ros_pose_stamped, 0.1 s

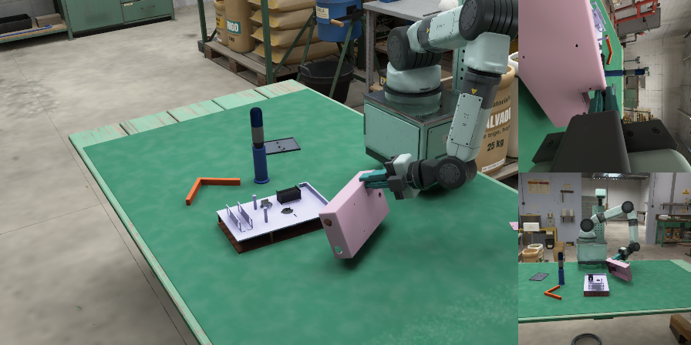R 292 152 146, 45 -83 -33, 16 -29 94, 8. Camera 1069 1182 854, -38 -80 -46, -88 46 -8
pose: {position: {x: 0.2925, y: 0.1521, z: 0.1460}, orientation: {x: 0.789, y: 0.203, z: 0.142, w: 0.562}}
gripper: {position: 0.0076}

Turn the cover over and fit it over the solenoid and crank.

pose: {position: {x: 0.3167, y: 0.1289, z: 0.1487}, orientation: {x: 0.845, y: 0.178, z: 0.103, w: 0.494}}
gripper: {position: 0.0004}
